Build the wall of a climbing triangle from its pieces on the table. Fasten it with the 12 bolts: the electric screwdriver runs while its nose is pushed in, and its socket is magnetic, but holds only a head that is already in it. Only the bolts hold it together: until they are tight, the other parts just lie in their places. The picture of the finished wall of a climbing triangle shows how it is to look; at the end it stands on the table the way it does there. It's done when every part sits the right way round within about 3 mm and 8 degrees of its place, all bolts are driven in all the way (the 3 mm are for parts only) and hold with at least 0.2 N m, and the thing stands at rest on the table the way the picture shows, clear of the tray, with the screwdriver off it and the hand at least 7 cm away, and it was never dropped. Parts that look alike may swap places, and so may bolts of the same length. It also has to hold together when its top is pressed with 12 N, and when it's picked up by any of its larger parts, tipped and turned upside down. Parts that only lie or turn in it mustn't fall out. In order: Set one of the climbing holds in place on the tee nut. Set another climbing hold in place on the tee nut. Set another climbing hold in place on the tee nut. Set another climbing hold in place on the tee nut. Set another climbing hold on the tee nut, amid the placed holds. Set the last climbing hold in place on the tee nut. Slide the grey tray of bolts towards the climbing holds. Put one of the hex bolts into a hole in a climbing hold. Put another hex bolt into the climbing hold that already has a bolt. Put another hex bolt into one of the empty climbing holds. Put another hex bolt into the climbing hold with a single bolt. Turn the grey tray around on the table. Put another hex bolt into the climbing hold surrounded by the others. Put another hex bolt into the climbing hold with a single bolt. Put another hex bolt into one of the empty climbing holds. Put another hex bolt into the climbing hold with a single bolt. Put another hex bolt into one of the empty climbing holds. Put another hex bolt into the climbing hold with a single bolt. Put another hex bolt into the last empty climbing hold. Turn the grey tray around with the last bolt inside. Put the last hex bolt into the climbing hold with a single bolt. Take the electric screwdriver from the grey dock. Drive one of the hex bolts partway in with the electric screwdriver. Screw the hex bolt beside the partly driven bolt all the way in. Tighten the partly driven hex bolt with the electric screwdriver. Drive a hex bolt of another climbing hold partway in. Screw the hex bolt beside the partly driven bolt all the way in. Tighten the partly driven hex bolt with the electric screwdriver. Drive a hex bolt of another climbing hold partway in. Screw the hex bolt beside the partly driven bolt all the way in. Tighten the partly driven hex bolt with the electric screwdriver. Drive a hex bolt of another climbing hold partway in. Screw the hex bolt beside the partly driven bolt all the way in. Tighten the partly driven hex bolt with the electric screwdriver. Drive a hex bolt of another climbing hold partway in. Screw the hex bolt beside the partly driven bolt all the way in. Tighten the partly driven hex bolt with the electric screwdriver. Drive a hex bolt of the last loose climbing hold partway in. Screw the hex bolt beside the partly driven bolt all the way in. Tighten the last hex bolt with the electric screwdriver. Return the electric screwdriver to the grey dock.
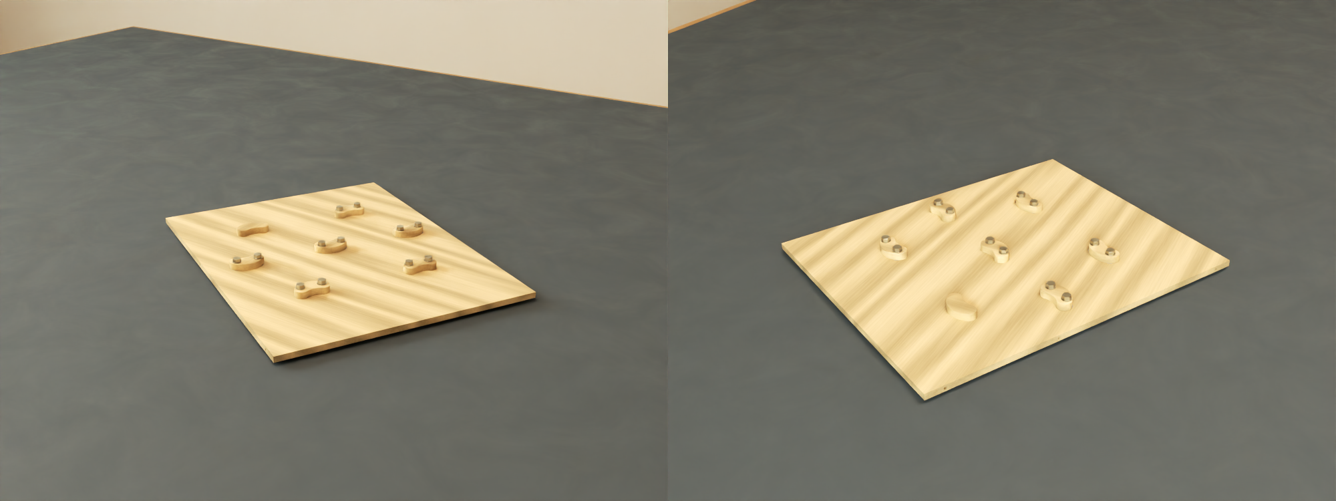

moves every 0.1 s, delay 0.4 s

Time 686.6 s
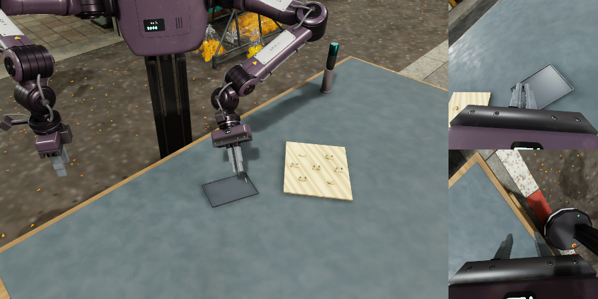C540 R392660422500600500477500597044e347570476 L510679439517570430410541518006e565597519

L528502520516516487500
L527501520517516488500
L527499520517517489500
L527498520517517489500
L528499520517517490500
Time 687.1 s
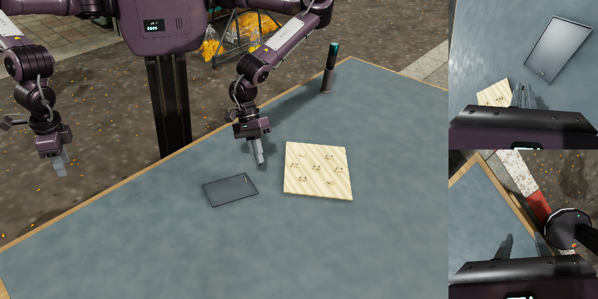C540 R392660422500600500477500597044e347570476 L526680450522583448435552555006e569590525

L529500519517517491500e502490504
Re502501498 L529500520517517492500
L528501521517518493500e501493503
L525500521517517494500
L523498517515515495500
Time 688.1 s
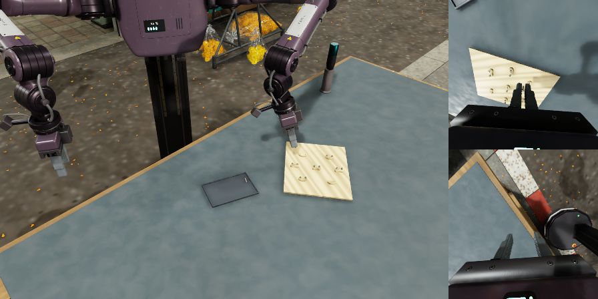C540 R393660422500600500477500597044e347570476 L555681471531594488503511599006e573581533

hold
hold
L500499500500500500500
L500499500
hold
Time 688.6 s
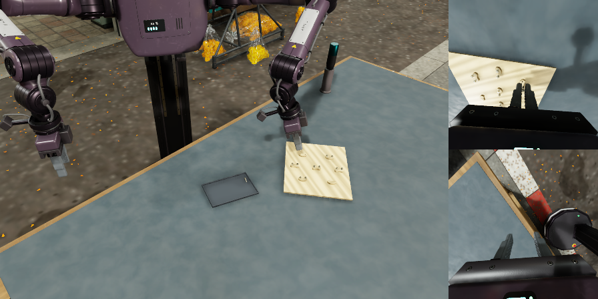C540 R393660422500600500477500597044e347570476 L560687475532595494511502599006e572583532

hold
hold
hold
hold
hold
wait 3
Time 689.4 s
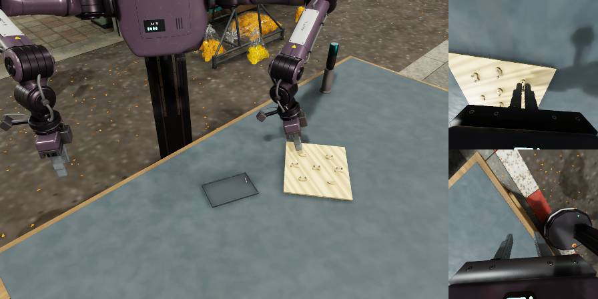C540 R393660422500600500477500597044e347570476 L559687474532595494511502599006e572583532

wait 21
L500500501
L500503500
L500506500
L500507500
L500506500
L500504500
L500502500
hold
L499500501
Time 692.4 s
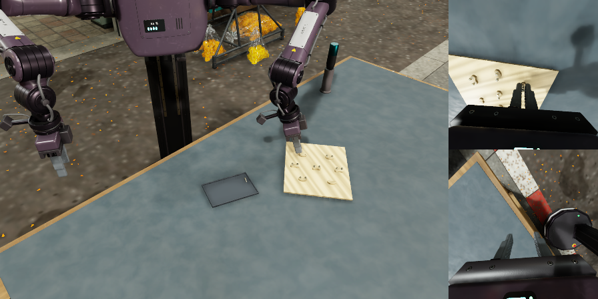C540 R393660422500600500477500597044e347570476 L560689474532595494512502599006e572584531

L499500501
hold
hold
hold
hold
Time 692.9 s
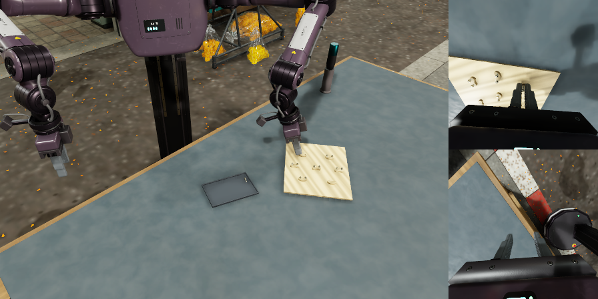C540 R393660422500600500477500597044e347570476 L559691474532595494511502599006e572585530

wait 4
L500501501
L501502501
L501502501
L500502501
L499502501
L499502501
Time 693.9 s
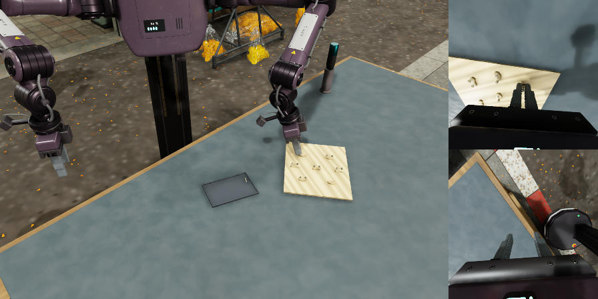C540 R393660422500600500477500597044e347570476 L559691474532595494511502599006e571585530

hold
hold
hold
hold
hold
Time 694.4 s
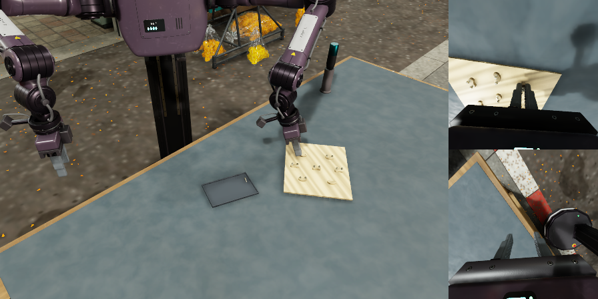C540 R392660422500600500477500597044e347570476 L560692474532594494511503599006e571585530

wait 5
L500501501
L500500501
hold
L500500502
hold
L500501502
hold
hold
L501501501
hold
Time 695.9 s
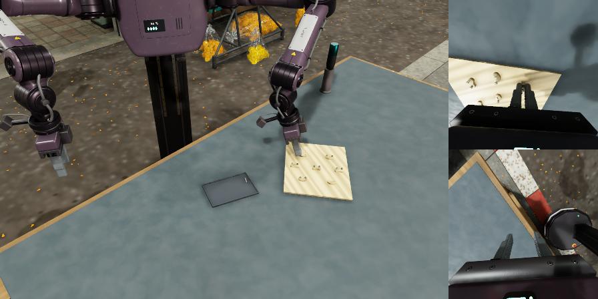C540 R393660422500600500477500597044e347570476 L560692474532595494511503599006e571585530

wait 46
L501501501500500500514
L501501501500500500504
hold
hold
L500498501
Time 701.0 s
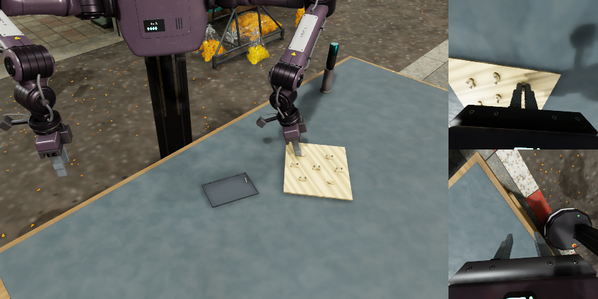C540 R392660422500600500477500597044e347570476 L560692474532595494512502599006e571585530

L499492501
L499485500
L499476500499498500500
L497473499497496500500
L493480497493492500500
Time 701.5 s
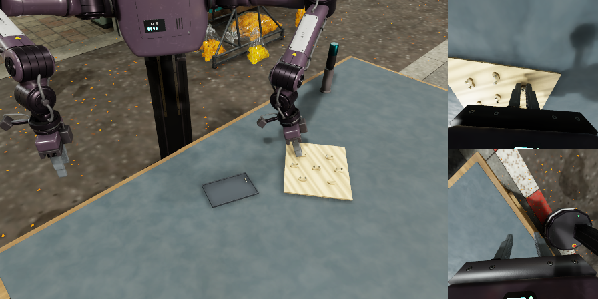C540 R393660422500600500477500597044e347570476 L560691474532595494512502599010e572585530

L489489495490488500500
L485495491487484501500
L482498489484482502500
L482499489483481503500
L484499491483480504500e498502495
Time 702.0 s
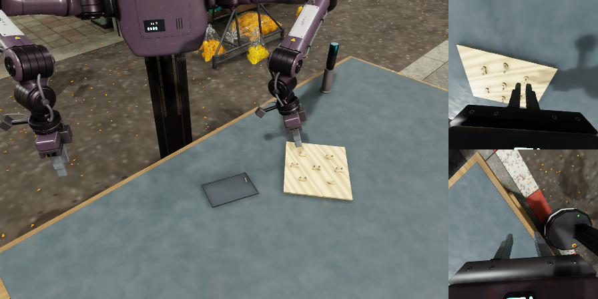C540 R393660422500600500477500597044e347570476 L558681473532594490502510599010e573582534

L484499491482481505500
L483499491482481505500
L483500490483481506500
L483499488483482507500
L483500490482483508500
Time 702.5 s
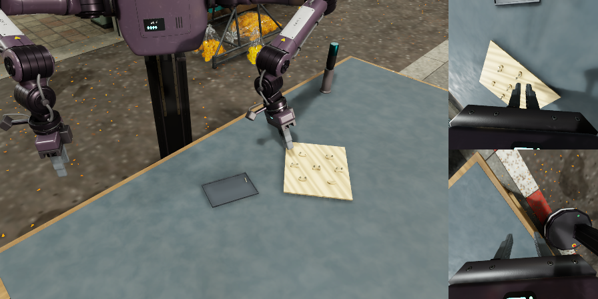C540 R393659422500600500477500597044e347570476 L549680467534590473467538587010e572583532

L483500491482483508500
L484499490482483509500
L483498490482483510500e495508490
L482498491483484511500
L482497491483485511500
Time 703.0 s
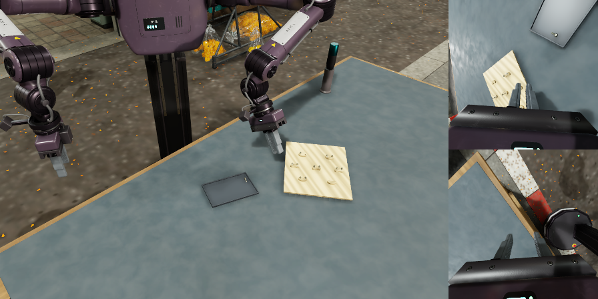C540 R393660422500600500477500597044e347569476 L539680461535583456436555553010e571587530

L483497491482485511500
L482498491482485512500
L482497491482486513500
L483497491482487514500
L483498491482488514500
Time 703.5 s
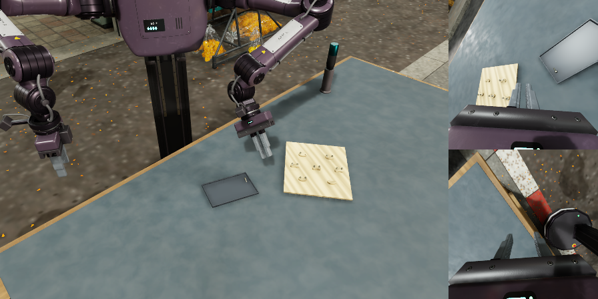C540 R392660422500600500477500597044e347570476 L530680455536573442415551511010e569593526

L484497490483488514500
L485499491484489514500
L487502492486492512500
L490509494489494509500
L493516496492496507500
